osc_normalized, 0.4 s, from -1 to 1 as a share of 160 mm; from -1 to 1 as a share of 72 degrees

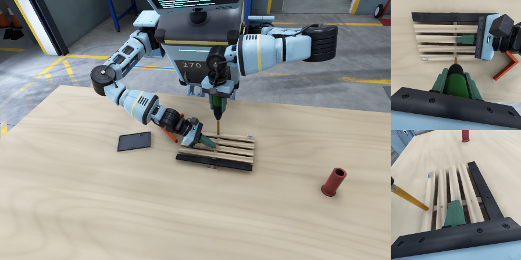R 449 106 35, 1 82 -57, 100 0 1, 0. L 374 119 179, 1 1 -100, -23 -97 -1, 37. Base. Camera 1079 236 767, -68 -21 -70, -23 97 -7

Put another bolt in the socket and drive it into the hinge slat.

[0.000, 0.000, 0.000, 0.000, 0.000, 0.000, 1.00, -0.005, 0.000, -0.004, 0.000, 0.000, 0.000, 1.00, 0.000, 0.000, 0.000]
